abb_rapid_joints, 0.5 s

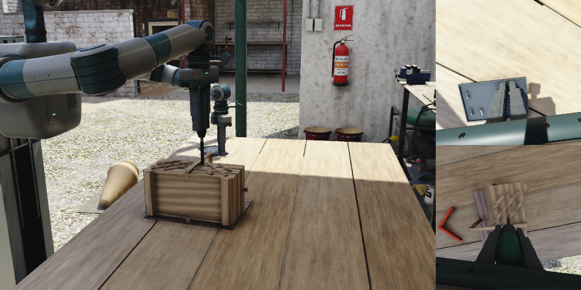R joints 97 24 -81 93 -84 101 -90, 620 -85 1045, 1 0 -100, -35 -94 0, 32. L joints 62 75 -78 90 -97 75 -129, 521 600 776, 0 0 -100, 59 -81 -1, 7. Torso joints 670. Base. Camera 962 -1292 1329, -23 94 -26, 97 23 -2
T_ROB_R: MoveAbsJ [96.5,24.2,-81.0,93.0,-83.7,101.0,-90.0], vmax, fine, tool0;
T_ROB_R: g_MoveTo 32.4;
T_ROB_L: MoveAbsJ [62.4,75.5,-78.1,89.7,-97.1,74.9,-129.3], vmax, fine, tool0;
T_ROB_L: g_MoveTo 7.2;
Set_torso [669.9];
Set_base [0.0,0.0,0.0];

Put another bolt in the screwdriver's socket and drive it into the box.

T_ROB_R: MoveAbsJ [96.2,24.2,-81.2,92.9,-83.9,100.7,-90.1], vmax, fine, tool0;
T_ROB_R: g_MoveTo 22.5;
T_ROB_L: MoveAbsJ [62.5,75.5,-78.1,89.6,-97.1,75.0,-129.3], vmax, fine, tool0;
T_ROB_L: g_MoveTo 8.6;
Set_base [0.0,-0.1,0.0];
